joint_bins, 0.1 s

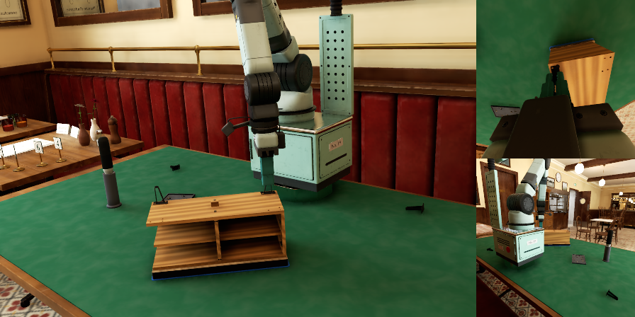R joints -7 32 24 127 -29 26 -82, 333 140 173, 0 0 -100, 70 72 0, 8. Camera 1178 846 573, -69 -66 -30, -67 74 -8

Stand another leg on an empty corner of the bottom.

128 128 128 128 128 128 128 86
